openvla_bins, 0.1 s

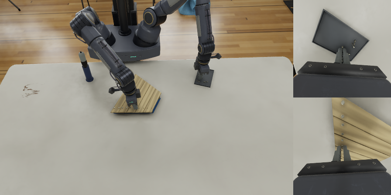R -59 45 1205, 18 62 77, -9 -76 64, 8. L 319 -124 1370, 3 63 78, 12 77 -63, 2. Base. Camera 1011, -4 -63 -77

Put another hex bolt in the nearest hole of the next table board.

128 124 123 128 128 128 20 127 123 122 127 126 127 0 128 128 128
